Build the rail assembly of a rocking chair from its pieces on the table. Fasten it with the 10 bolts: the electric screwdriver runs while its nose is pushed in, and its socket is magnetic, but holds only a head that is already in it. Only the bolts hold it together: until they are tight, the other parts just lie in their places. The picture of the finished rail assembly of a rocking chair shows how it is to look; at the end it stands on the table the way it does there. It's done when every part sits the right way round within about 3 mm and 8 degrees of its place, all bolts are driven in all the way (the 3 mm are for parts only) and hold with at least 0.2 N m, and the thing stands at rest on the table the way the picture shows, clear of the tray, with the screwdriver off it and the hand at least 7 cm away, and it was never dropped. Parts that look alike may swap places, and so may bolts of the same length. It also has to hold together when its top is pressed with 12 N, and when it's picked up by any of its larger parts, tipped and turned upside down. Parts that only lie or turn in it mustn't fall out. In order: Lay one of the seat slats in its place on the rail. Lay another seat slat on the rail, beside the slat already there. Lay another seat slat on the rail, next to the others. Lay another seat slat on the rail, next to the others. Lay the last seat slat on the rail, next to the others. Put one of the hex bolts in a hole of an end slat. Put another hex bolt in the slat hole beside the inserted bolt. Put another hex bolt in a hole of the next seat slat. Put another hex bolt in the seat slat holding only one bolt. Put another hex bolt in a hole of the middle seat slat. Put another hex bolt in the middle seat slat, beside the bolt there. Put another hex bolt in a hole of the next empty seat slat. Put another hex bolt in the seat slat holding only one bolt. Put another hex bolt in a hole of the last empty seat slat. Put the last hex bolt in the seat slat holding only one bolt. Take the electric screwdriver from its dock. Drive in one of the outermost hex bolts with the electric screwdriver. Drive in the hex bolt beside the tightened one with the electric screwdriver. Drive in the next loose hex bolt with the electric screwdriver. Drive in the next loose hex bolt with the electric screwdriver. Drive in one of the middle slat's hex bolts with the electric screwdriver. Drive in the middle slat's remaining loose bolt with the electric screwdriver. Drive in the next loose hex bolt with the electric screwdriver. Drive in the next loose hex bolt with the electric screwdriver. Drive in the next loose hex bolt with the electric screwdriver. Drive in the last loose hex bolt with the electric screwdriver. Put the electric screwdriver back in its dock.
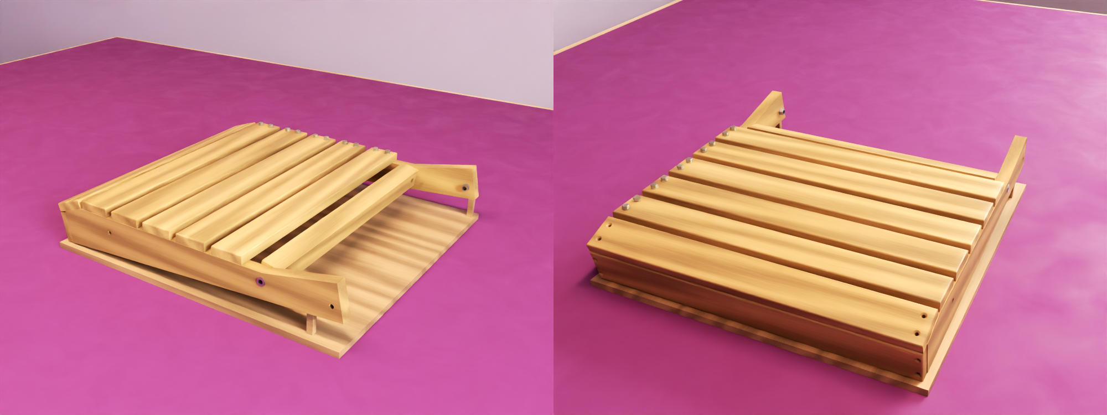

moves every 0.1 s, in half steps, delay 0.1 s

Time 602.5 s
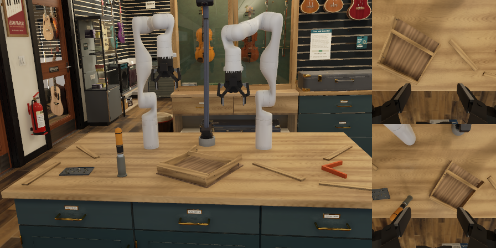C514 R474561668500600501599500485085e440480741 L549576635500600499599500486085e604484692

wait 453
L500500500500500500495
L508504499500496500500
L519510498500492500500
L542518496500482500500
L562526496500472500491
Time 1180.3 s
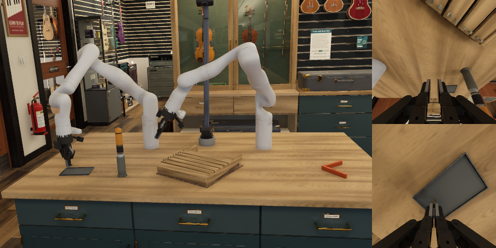C514 R347646654502600500572499430002e371514711 L457619672450586507486500401014e567522645

R602464518501528473500 L494508501
R606468516500528471500
R607474518502528471500
R606476521504528470500
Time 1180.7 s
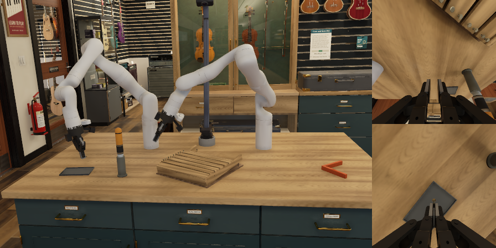C514 R369637658521598498554486417002e375507718 L455622672450586507486500401014e565524645

R605480519504528470500
R602482518506526469500
R604482517506526469500
R606482516508526470500
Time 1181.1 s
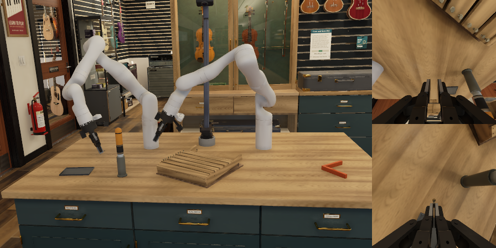C514 R389633661538592496536481409002e376505722 L455622672450586507486500401014e565524645

R607484520510526469500
R607486520510524469500
R604490521511524471500
R604494521513524470500
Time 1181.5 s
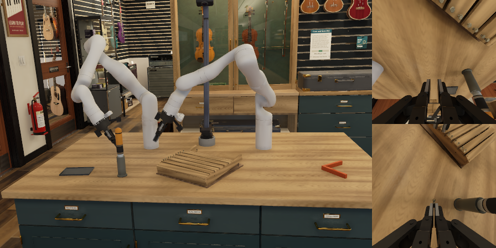C514 R411630665555583493514482403002e376504725 L455622672450586507486500401014e565524645

R604496521515522469500
R603500520515520469500
R598506518516520471500e467534484
R586510516515518474500
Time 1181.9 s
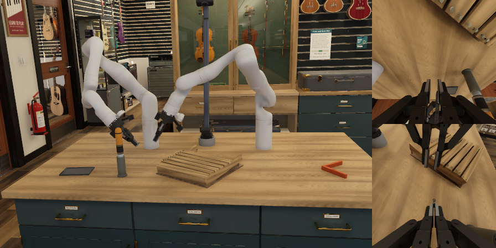C514 R432629669570571491496491400002e372508725 L455622672450586507486500401014e565524645

R563508513509512481500
R538506507506506489500
R515502504
R505500502
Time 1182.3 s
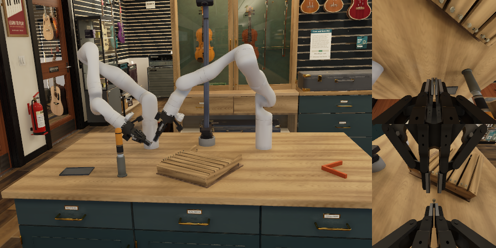C514 R446631672578561489486500401002e366514722 L455622672450586507486500401014e565524646

hold
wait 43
L500502500
L496506500
L494512501
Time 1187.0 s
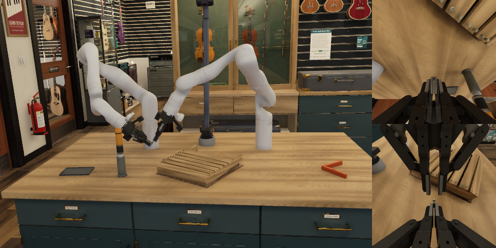C514 R447631672579561490486501401002e366515721 L455622672450586507486500401014e565524646

L493514503
L493512503
L495508502501500502500
L496506502
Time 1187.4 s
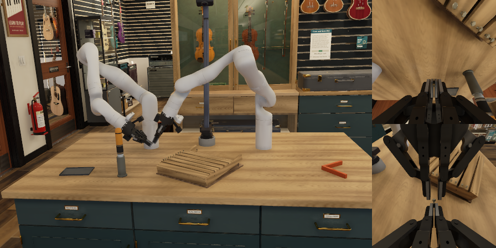C514 R447631672579561490486501401002e366515721 L453624673450586507486500401014e563525645

L497506499
hold
hold
L500500500500500500492
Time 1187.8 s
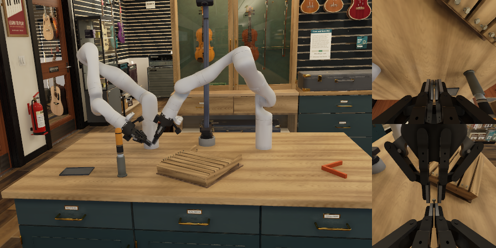C514 R447631672579561490486501401002e366515721 L453625673449586507486500401014e562526645

hold
hold
hold
hold
L500500500500500500497
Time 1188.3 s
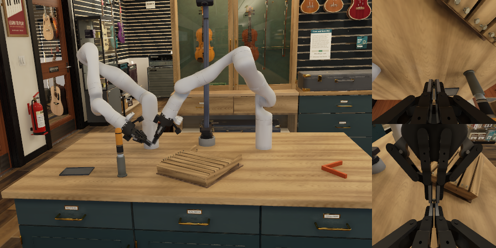C514 R447631672579561490486501401002e366515721 L453625673449586507486500401006e562526645

hold
hold
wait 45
R500500500500502500514
R500500500500502500508
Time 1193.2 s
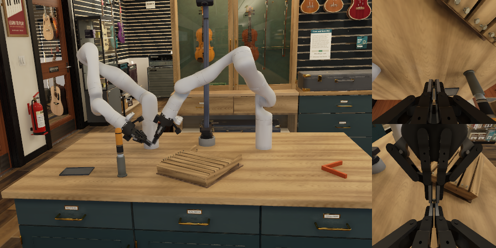C514 R447631672579561490486501401002e366515721 L453625673449586507486500401006e562526645

hold
hold
hold
hold
R496498500
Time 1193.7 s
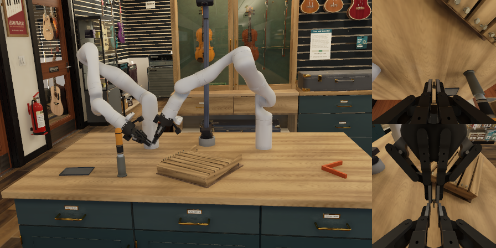C514 R447631672579561489486501401014e366515722 L453625673449586507486500401006e562526645

R487492501
R480478500501500502505 L502496499
R479454492506500508500 L509486500
R481436478510502517514 L518476501501496497500
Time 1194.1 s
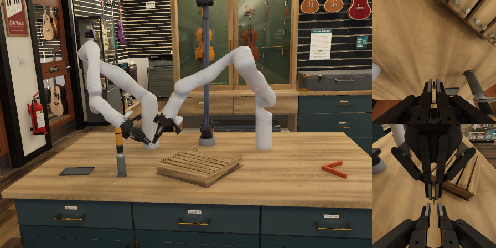C514 R444627672578562489485501401016e368513724 L453625673449586507486500401006e563526645

R497428464515504524500e640400490 L530468508505488491500
R511426456519506529507e667404476 L536470517510480487500
R517432455518506531500e662424480 L539478518511474484500
R515440456516506530508e637448487 L540488515512470482500
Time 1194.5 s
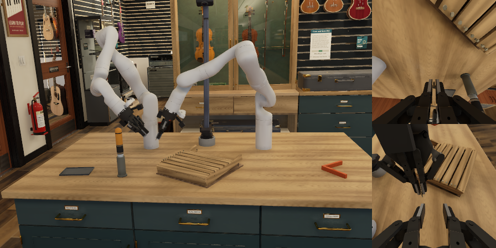C514 R443611664563578496480511403036e402490722 L460619675455589506500506400006e566518649

R510450458516508530500e609468489 L539494513511470480500
R504456459516508530508e586480488 L538500511511470480500
R500462461517508532500e569488482 L538504511509470481500
R495466460517508534506e561496475 L542506510509468481500
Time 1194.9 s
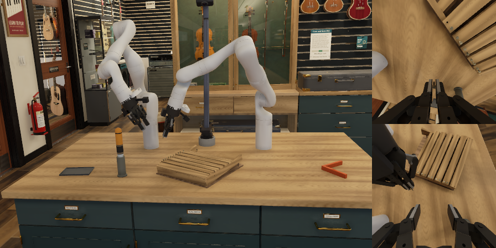C514 R444601655544590502471517406054e421485719 L468618677467594504523512403006e566513655

R491470460516508535500e556500468 L543508509507466482500
R487472462514508536500 L543512507506466480500
R484476463514508536500 L543512507506466480500
R481478462515510537500 L545514502504464480500
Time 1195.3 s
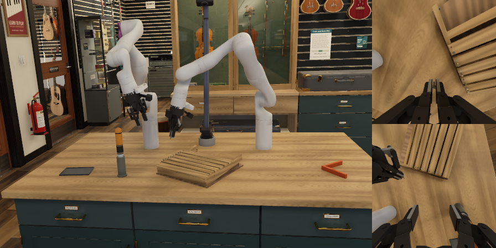C514 R442595649524597509462518409061e429485714 L476620679478598502545512411006e564511659

R477480462515510537500 L546516499503464481500
R473482464515510537500e533520441 L548522498503466481500
R467488466512510536500 L547528492501468482500
R466494467512508536500 L541532495499470483500
